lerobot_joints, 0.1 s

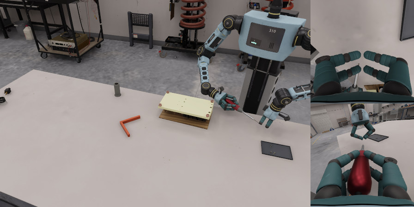R joints 8 34 -48 87 129 -47 -11, 363 4 68, 7 99 -16, 98 -10 -17, 7, tips 19 -13 130, 19 11 128, -19 9 128, -19 -11 128. L joints 58 60 -92 110 72 -60 -124, 386 197 44, -1 -20 -98, 100 6 -2, 4, tips 19 10 109, 19 -10 109, -19 -10 109, -19 10 109. Torso joints 741. Base. Camera 1558 374 929, -62 -52 -59, -65 76 0
{"right_j1.pos": 8.2, "right_j2.pos": 34.4, "right_j3.pos": -48.0, "right_j4.pos": 86.9, "right_j5.pos": 128.7, "right_j6.pos": -47.1, "right_j7.pos": -10.7, "right_grip.pos": 6, "right_thumb_x.pos": 19.1, "right_thumb_y.pos": -12.5, "right_thumb_z.pos": 129.5, "right_index_x.pos": 18.6, "right_index_y.pos": 10.6, "right_index_z.pos": 128.4, "right_middle_x.pos": -18.6, "right_middle_y.pos": 8.7, "right_middle_z.pos": 127.7, "right_ring_x.pos": -18.6, "right_ring_y.pos": -10.8, "right_ring_z.pos": 128.3, "left_j1.pos": 57.8, "left_j2.pos": 59.5, "left_j3.pos": -91.5, "left_j4.pos": 110.0, "left_j5.pos": 71.6, "left_j6.pos": -59.6, "left_j7.pos": -124.4, "left_grip.pos": 4, "left_thumb_x.pos": 18.6, "left_thumb_y.pos": 10.1, "left_thumb_z.pos": 109.0, "left_index_x.pos": 18.6, "left_index_y.pos": -10.3, "left_index_z.pos": 108.9, "left_middle_x.pos": -18.6, "left_middle_y.pos": -9.9, "left_middle_z.pos": 109.2, "left_ring_x.pos": -18.6, "left_ring_y.pos": 10.3, "left_ring_z.pos": 109.0, "t1.pos": 740.9, "forward.pos": 0.0, "left.pos": 0.0, "turn_left.pos": 0.0}

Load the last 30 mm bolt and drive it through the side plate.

{"right_j1.pos": 12.2, "right_j2.pos": 44.3, "right_j3.pos": -49.9, "right_j4.pos": 97.6, "right_j5.pos": 126.4, "right_j6.pos": -42.9, "right_j7.pos": 1.1, "right_grip.pos": 0, "right_thumb_x.pos": 18.1, "right_thumb_y.pos": -5.6, "right_thumb_z.pos": 126.4, "right_index_x.pos": 18.6, "right_index_y.pos": -1.5, "right_index_z.pos": 122.4, "right_middle_x.pos": -18.6, "right_middle_y.pos": -3.3, "right_middle_z.pos": 121.8, "right_ring_x.pos": -18.6, "right_ring_y.pos": 3.0, "right_ring_z.pos": 121.5, "left_j1.pos": 57.1, "left_j2.pos": 60.3, "left_j3.pos": -89.4, "left_j4.pos": 109.9, "left_j5.pos": 70.9, "left_j6.pos": -60.3, "left_j7.pos": -105.9, "left_grip.pos": 4, "left_thumb_x.pos": 18.6, "left_thumb_y.pos": 9.5, "left_thumb_z.pos": 108.8, "left_index_x.pos": 18.6, "left_index_y.pos": -10.4, "left_index_z.pos": 108.8, "left_middle_x.pos": -18.6, "left_middle_y.pos": -10.2, "left_middle_z.pos": 109.4, "left_ring_x.pos": -18.6, "left_ring_y.pos": 10.4, "left_ring_z.pos": 109.4, "t1.pos": 740.7, "forward.pos": 0.0, "left.pos": 0.0, "turn_left.pos": 0.0}
